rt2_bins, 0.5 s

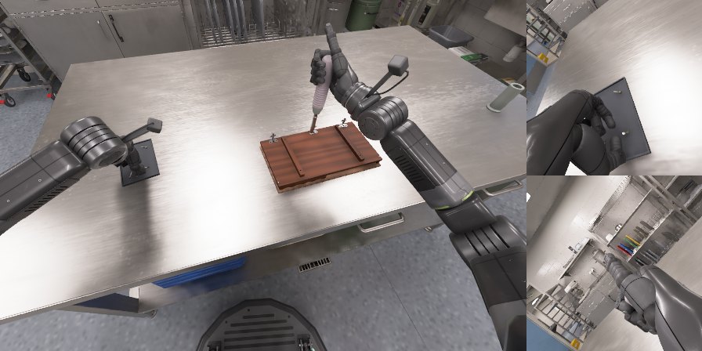R 653 -127 241, 34 94 7, 93 -34 13, 0, tips 66 95 80, 22 36 70, 5 31 63, -11 29 60, -27 38 71. L 540 303 16, 1 -3 -100, -86 -51 0, 3, tips 18 -34 107, 18 -61 108, 6 -43 74, -10 -40 66, -22 -39 59. Base. Camera 158 -5 489, 58 -5 -81, -6 -100 1

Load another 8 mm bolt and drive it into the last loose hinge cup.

0 127 128 128 128 128 128 255 128 128 128 128 128 128 128 128 128 128 128 128 128 128 128 128 128 128 128 128 128 248 128 128 128 128 128 128 128 128 128 128 128 128 128 128 128 128 128 128
